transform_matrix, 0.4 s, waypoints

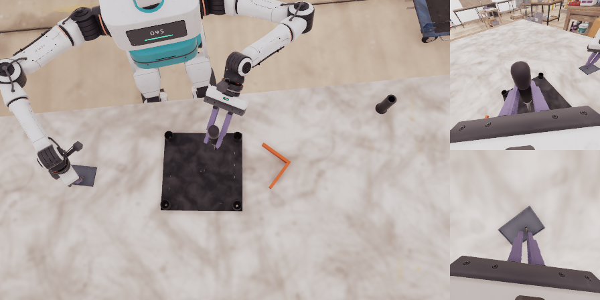R 529 -426 33, 5 -9 -99, 90 44 1, 12. L 571 107 273, 67 -47 -57, -58 -82 0, 29. Base. Camera 903 79 1375, -26 5 -96, 22 98 -1
right matrix: -0.437 0.898 0.055 0.529 0.894 0.440 -0.088 -0.426 -0.103 0.011 -0.995 0.033; gripper: 0.012
left matrix: 0.471 -0.576 0.668 0.571 -0.329 -0.818 -0.472 0.107 0.818 0.002 -0.575 0.273; gripper: 0.029
base: 0.000 0.000 0.000

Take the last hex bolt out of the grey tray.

right matrix: -0.607 0.790 0.088 0.531 0.781 0.613 -0.117 -0.424 -0.147 -0.002 -0.989 0.029
left matrix: 0.470 -0.576 0.669 0.570 -0.329 -0.818 -0.472 0.107 0.819 0.001 -0.574 0.274; gripper: 0.000
